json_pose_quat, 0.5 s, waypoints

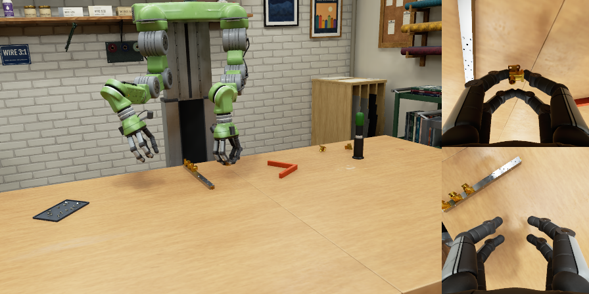R 507 -336 884, 21 36 -91, 87 -50 0, 41, tips 19 -29 146, 18 29 146, -18 28 147, -18 -29 147. L 555 -44 827, 12 4 -99, -27 96 0, 17, tips 18 18 146, 18 -15 146, -18 -5 142, -18 6 142. Base. Camera 1859 -553 1242, -91 33 -25, 35 93 -5
{"right": {"position": [0.507, -0.336, 0.884], "rotation": [0.106, -0.845, -0.489, -0.188], "gripper": 0.041, "thumb": [0.019, -0.029, 0.146], "index": [0.018, 0.029, 0.146], "middle": [-0.018, 0.028, 0.147], "ring": [-0.018, -0.029, 0.147]}, "left": {"position": [0.555, -0.044, 0.827], "rotation": [0.063, -0.135, 0.989, 0.010], "gripper": 0.017, "thumb": [0.018, 0.018, 0.146], "index": [0.018, -0.015, 0.146], "middle": [-0.018, -0.005, 0.142], "ring": [-0.018, 0.006, 0.142]}, "base": [0.000, 0.000, 0.000]}

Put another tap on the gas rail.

{"right": {"gripper": 0.042, "middle": [-0.018, 0.029, 0.147], "ring": [-0.018, -0.029, 0.146]}, "left": {"position": [0.561, -0.142, 0.824], "rotation": [0.064, -0.027, 0.998, -0.001], "gripper": 0.002, "thumb": [0.018, 0.001, 0.139], "index": [0.018, 0.007, 0.135], "middle": [-0.018, 0.006, 0.136], "ring": [-0.018, -0.005, 0.136]}}
